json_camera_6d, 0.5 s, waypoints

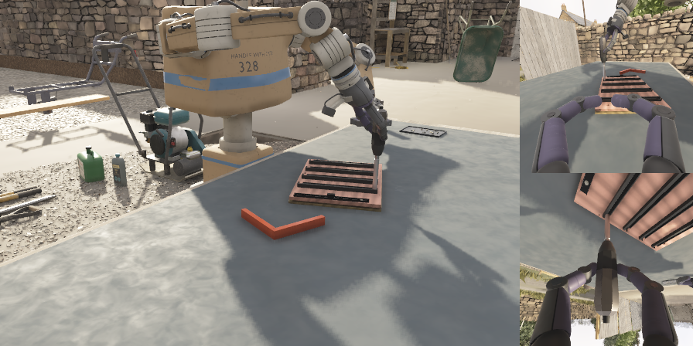R 276 -94 1095, 54 72 43, -29 -32 90, 22, tips 0 -19 145, 0 20 145. L 336 -145 1418, -22 32 -92, -98 -7 20, 12, tips 0 15 130, 0 -14 130. Base. Camera 1196, 0 -95 -33
{"right": {"position": [0.276, -0.094, 1.095], "rotation": [-0.788, 0.614, -0.040, -0.294, -0.318, 0.902], "gripper": 0.022, "thumb": [0.000, -0.019, 0.145], "index": [0.000, 0.020, 0.145]}, "left": {"position": [0.336, -0.145, 1.418], "rotation": [-0.003, -0.945, -0.327, -0.977, -0.068, 0.204], "gripper": 0.012, "thumb": [0.000, 0.015, 0.130], "index": [0.000, -0.014, 0.130]}, "base": [0.000, 0.000, 0.000]}

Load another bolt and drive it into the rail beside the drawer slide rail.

{"right": {"position": [0.275, -0.089, 1.098], "rotation": [-0.792, 0.609, -0.042, -0.294, -0.321, 0.900], "gripper": 0.007, "thumb": [0.000, 0.012, 0.129], "index": [0.000, -0.025, 0.116]}, "left": {"position": [0.336, -0.145, 1.418], "rotation": [-0.002, -0.945, -0.326, -0.977, -0.068, 0.204], "gripper": 0.013, "thumb": [0.000, 0.015, 0.130], "index": [0.000, -0.014, 0.130]}, "base": [0.000, 0.000, 0.000]}
